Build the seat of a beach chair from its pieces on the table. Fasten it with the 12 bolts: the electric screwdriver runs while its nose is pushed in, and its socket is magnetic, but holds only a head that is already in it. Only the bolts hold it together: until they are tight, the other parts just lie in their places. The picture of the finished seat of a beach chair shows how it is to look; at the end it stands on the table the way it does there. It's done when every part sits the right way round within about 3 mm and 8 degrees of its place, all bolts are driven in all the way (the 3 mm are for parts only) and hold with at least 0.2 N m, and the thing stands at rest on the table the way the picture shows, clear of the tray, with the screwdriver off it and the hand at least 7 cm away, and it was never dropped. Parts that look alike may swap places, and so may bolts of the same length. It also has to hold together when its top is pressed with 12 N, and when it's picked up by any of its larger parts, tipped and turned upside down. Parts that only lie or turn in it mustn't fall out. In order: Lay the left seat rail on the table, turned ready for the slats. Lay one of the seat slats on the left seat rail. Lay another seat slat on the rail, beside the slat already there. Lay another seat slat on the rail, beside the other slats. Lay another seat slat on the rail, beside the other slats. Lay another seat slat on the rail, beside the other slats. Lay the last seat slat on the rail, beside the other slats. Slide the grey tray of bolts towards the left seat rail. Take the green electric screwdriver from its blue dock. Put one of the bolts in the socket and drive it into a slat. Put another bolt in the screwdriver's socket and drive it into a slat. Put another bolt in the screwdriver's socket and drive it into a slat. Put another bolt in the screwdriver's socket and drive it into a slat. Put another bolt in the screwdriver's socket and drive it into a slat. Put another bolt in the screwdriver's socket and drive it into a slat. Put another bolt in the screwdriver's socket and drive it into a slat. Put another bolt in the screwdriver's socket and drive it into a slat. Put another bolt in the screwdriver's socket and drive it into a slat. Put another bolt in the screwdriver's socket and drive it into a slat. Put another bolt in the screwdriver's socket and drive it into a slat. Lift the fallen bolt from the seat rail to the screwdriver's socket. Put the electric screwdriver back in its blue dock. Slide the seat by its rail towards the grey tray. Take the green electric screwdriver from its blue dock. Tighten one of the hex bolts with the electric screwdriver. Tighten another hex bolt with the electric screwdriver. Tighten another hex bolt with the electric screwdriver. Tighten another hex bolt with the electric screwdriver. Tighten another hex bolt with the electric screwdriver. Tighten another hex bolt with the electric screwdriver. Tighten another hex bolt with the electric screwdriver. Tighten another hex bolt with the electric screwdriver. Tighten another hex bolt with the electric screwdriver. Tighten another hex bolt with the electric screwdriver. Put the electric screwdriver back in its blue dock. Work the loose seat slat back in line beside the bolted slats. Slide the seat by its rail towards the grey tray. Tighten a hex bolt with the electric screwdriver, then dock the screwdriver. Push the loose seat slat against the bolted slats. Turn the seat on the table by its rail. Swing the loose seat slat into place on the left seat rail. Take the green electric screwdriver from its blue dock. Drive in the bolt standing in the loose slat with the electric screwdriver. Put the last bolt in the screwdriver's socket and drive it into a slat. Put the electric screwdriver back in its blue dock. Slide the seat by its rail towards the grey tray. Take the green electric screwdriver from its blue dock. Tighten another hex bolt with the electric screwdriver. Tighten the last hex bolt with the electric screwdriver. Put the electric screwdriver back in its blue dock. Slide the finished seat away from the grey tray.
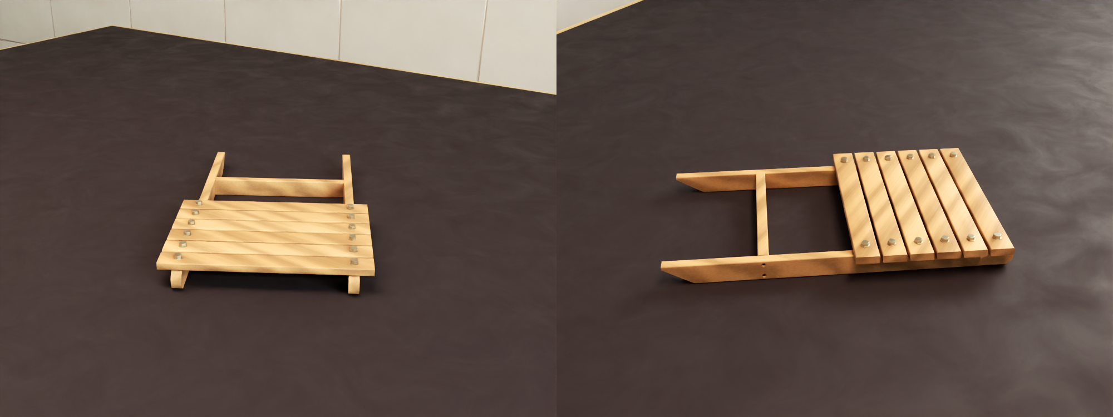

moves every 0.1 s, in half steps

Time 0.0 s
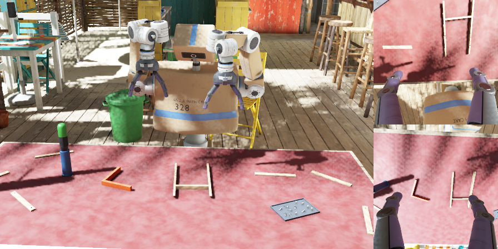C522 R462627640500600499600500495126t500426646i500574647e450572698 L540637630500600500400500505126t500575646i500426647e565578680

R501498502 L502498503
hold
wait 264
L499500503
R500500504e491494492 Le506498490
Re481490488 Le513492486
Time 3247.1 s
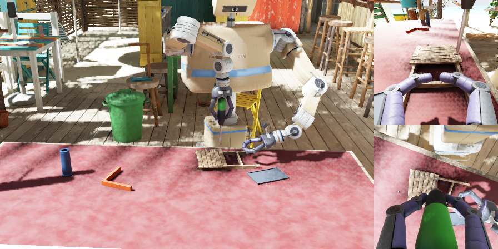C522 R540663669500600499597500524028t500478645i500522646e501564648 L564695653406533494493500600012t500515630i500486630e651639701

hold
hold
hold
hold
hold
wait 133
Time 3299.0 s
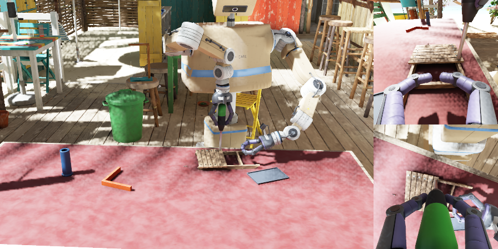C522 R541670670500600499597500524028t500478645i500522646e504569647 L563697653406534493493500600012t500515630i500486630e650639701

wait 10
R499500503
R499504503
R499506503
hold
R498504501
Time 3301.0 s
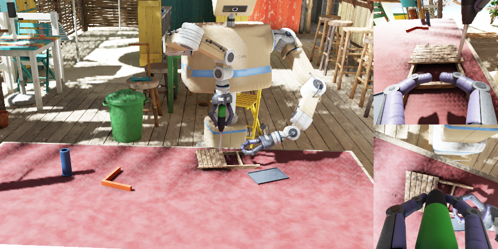C522 R541671670500600499597500524028t500478645i500522646e504570647 L563697653406534493493500600012t500515630i500486630e650639701

hold
hold
hold
hold
R499502503
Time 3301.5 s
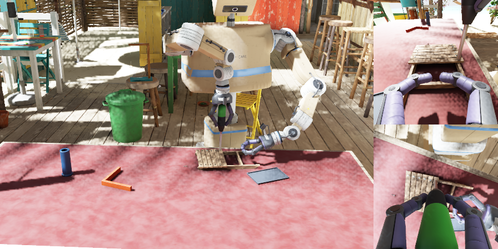C522 R541671670500600499597501524028t500478645i500522646e505570647 L563697653406534493493500600012t500515630i500486630e650639701

hold
R499500503
R498498501
R498496501
hold
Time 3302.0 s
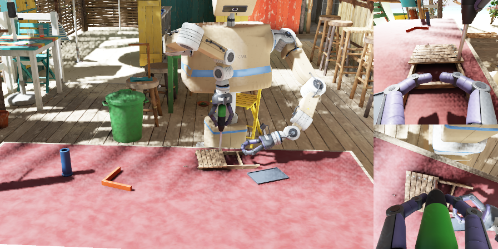C522 R541671670500600499597500524028t500478645i500522646e504570647 L563697653406534493493500600012t500515630i500486630e650639701

hold
hold
hold
hold
hold
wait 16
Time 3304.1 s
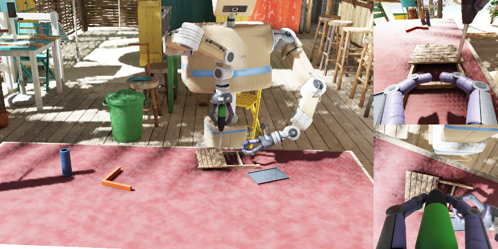C522 R541670670500600499597500524028t500478645i500522646e504570647 L563697653406534493493500600012t500515630i500486630e650639701

hold
hold
hold
hold
hold
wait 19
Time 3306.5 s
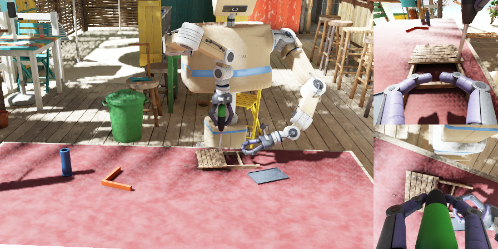C522 R541670670500600499597500524028t500478645i500522646e504570647 L563697653406534493493500600012t500515630i500486630e650639701

hold
hold
hold
hold
hold
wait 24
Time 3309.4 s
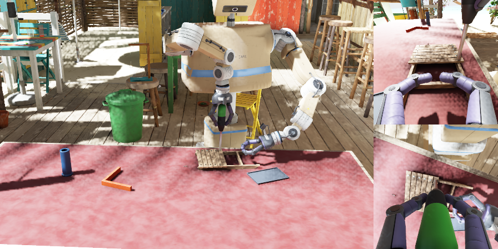C522 R541670670500600499597500524028t500478645i500522646e504570647 L563697653406534493493500600012t500515630i500486630e650639701

hold
hold
hold
hold
hold
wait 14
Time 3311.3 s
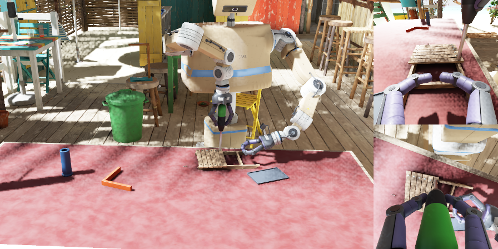C522 R541670670500600499597500524028t500478645i500522646e504570647 L563697653406534493493500600012t500515630i500486630e650639701

hold
hold
hold
hold
hold
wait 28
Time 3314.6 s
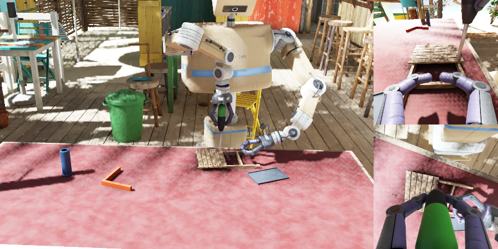C522 R541670670500600499597500524028t500478645i500522646e504570647 L563697653406534493493500600012t500515630i500486630e650639701

hold
hold
hold
hold
hold
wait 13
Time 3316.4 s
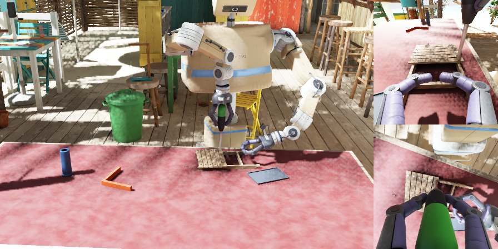C522 R541670670500600499597500524028t500478645i500522646e504570647 L563697653406534493493500600012t500515630i500486630e650639701

hold
R499498503
R499496503
R494496494506500494500
R482496481517500486500
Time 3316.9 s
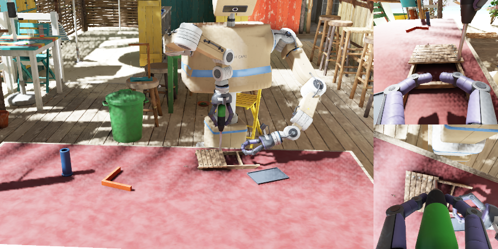C522 R540670669502600502597498524028t500477646i500522646e502570647 L563697653406534493493500600012t500515630i500486630e650639701

R470498469526500478500 L497498502
R466500464529500474500
R467504466529500474500
R468510465529500474500
R472508472522500478500
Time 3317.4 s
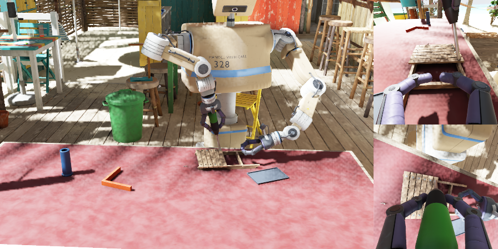C522 R533672661522594525594473521028t500478645i500522646e470579644 L563697653406534493493500600012t500515630i500486630e650639701

R486498487512500489500
R497488499
R502480503
R502470503496502500500e500476504
R507452500494502501500
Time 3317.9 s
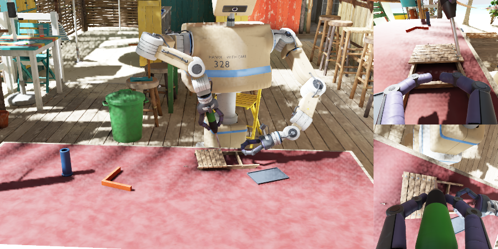C522 R532668659527592529593467519028t500477645i500522646e465579646 L563697653406534493493500600012t500515630i500486630e650639701

R522434494489502502500
R545426486485502502500
R565426476479502503500
R575430470477502504500
R575438470479502503500
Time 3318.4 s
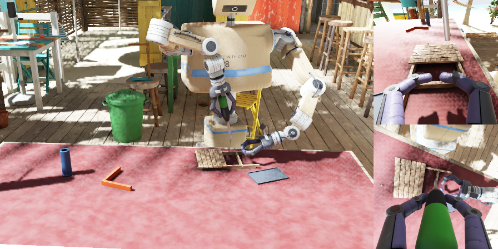C522 R545651653525596513594473522028t500477645i500522646e475565647 L563697653406534493493500600012t500515630i500486630e650639701

R569450472482502501500e569458511
R556460477487502501500
R538470482491500501500
R523478491495500499500
R510486497497500499500
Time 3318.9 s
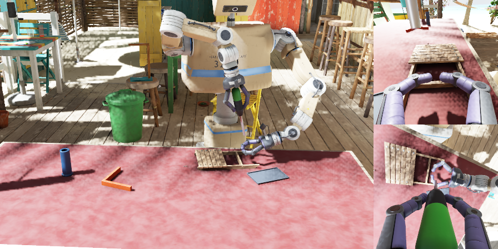C522 R557644648524597505594475524028t500478645i500522646e488558649 L563697653406534493493500600012t500515630i500486630e650639701

hold
hold
hold
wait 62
L508494502t500499500
L530486504
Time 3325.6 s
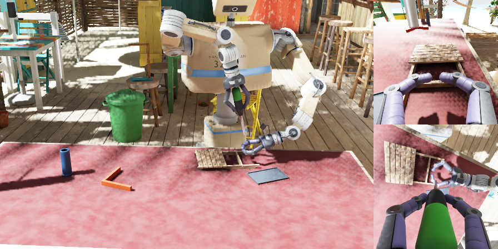C522 R557643648524597504594475524028t500477645i500522646e488558649 L564697653406534493493500600012t500514630i500486630e650639701

R499496503 L544480504496502498500i500501500
L540480505487506494500
L533484504474512487500
L532484503460518479500
L533484502449526472500t500499500
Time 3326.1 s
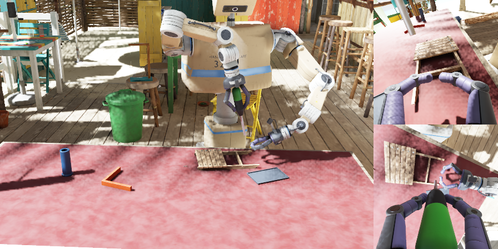C522 R557643648524597504594475524028t500477645i500522646e488558649 L574693653410543493504522597010t500514630i500487630e660633703

L531484501445532469500
L529484502443536469500t500499499i500502499e525444476
L527484503443540466500t500499500i500501500
L527484503445544465500
L524486502449546467500t500498499i500504499
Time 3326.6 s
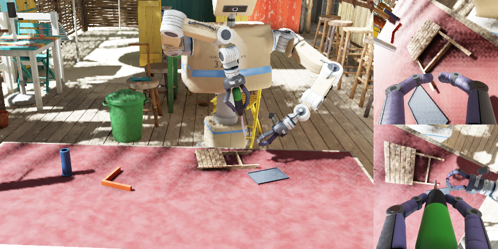C522 R557643648524597504594476524028t500477645i500522646e488558649 L582690654424565495546559567008t500512630i500488630e666620698

L523488500451548468500t500496498i500505497
L522488499451552468500t500500501i500500501
L521488500456552468500t500501501
L521488500459556468500i500497502
L522488501463558468500i500499500
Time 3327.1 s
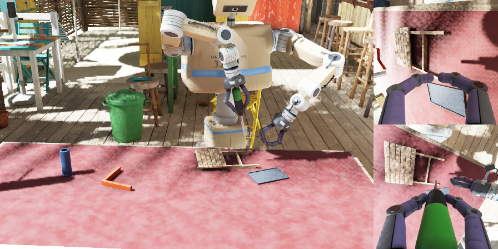C522 R557643648524597504594476524028t500477645i500522646e488558649 L589688653443582496581557510006t500512630i500489631e666608692

L522488501465560467500
L522488501468560468500e469446467
L522488501472562468500
L522486501475564468500
L522486501478566469500
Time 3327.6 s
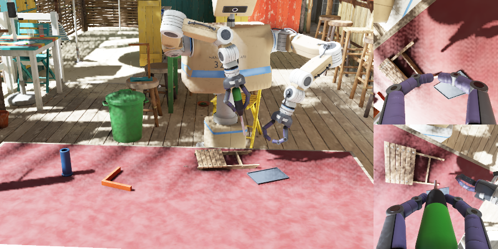C522 R557643648524597504594476524028t500477645i500522646e488558649 L595687653464593498584531456006t500512630i500489630e659595685

L524486502482568469500
L526486501485568470500
L526486501489568469500
L528486500493566472500e448458482
L530486499494562473500
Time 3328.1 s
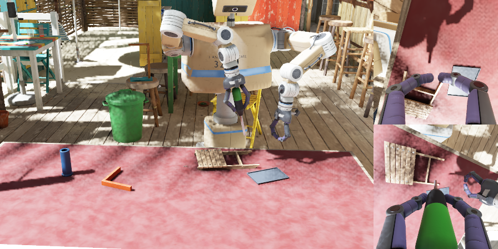C522 R557643648524597504594475524028t500477645i500522646e488558649 L603683653491600500541504409006t500512630i500489630e647583679

L528488500497546479500
L522490501501532486500
L510492501500516493500
hold
hold
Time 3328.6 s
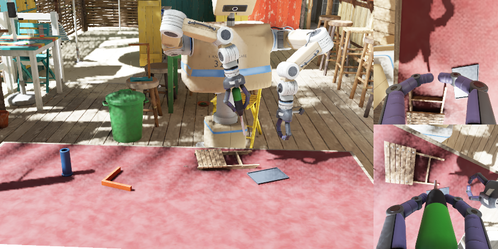C522 R557643648524597504594475524028t500477645i500522646e488558649 L607682653500600500522500402006t500512630i500489630e643579678

hold
hold
B500497499
B499490495
B498479489
B497467482
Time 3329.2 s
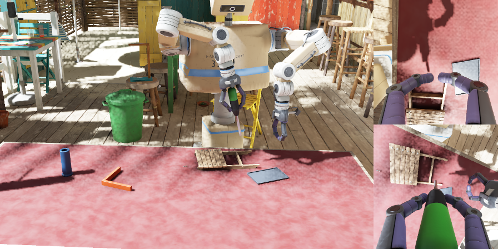C522 R550643647524597504595476522028t500478645i500522646e482558650 L600682651500600500520500402006t500512630i500489630e637579676

B496457477
B494448472
B494441469
B493435465
B492433464
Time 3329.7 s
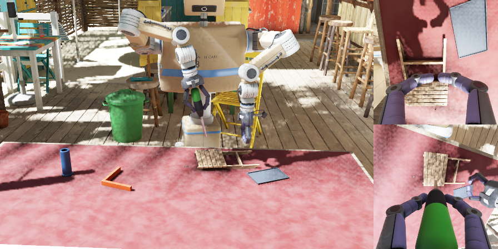C522 R510643644525597501596475511028t500477645i500522646e446557654 L560682643500600500509500400006t500512630i500489630e603579665

B492432464
B493433464
B493437466
B494443470
B495449474
